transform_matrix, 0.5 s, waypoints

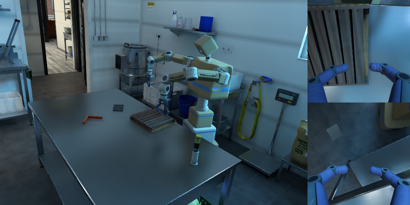R 381 -584 102, 0 -1 -100, 14 99 -1, 44, tips 0 -31 130, 0 30 131. L 485 184 108, 0 0 -100, -41 91 0, 43, tips 0 30 130, 0 -30 130. Base. Camera 1119 1788 894, -30 -88 -37, -95 30 7
right matrix: -0.990 0.139 0.004 0.381 0.139 0.990 -0.012 -0.584 -0.006 -0.011 -1.000 0.102; gripper: 0.044; thumb: 0.000 -0.031 0.130; index: 0.000 0.030 0.131
left matrix: -0.912 -0.411 -0.005 0.485 -0.411 0.912 0.002 0.184 0.003 0.004 -1.000 0.108; gripper: 0.043; thumb: 0.000 0.030 0.130; index: 0.000 -0.030 0.130
base: 0.000 0.000 0.000

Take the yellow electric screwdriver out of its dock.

right matrix: -0.990 0.139 0.004 0.382 0.139 0.990 -0.011 -0.566 -0.006 -0.010 -1.000 0.102; index: 0.000 0.030 0.130
left matrix: -0.912 -0.411 -0.005 0.486 -0.411 0.912 0.003 0.185 0.003 0.005 -1.000 0.122
